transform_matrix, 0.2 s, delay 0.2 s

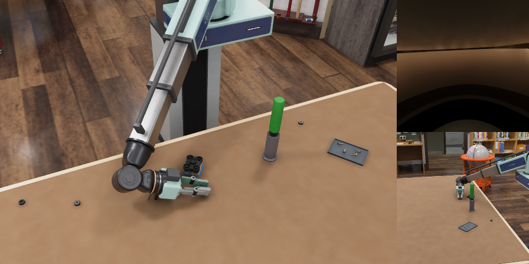R 595 -261 19, 19 91 -37, -98 20 1, 17. Base. Camera 1267 -573 879, -69 30 -66, 40 92 0
matrix: -0.082 -0.979 0.186 0.595 -0.360 0.203 0.911 -0.261 -0.929 0.008 -0.369 0.019; gripper: 0.017
base: 0.000 0.000 0.000

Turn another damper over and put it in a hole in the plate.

matrix: -0.109 -0.979 0.173 0.596 -0.485 0.204 0.851 -0.260 -0.868 0.009 -0.497 0.023; gripper: 0.011
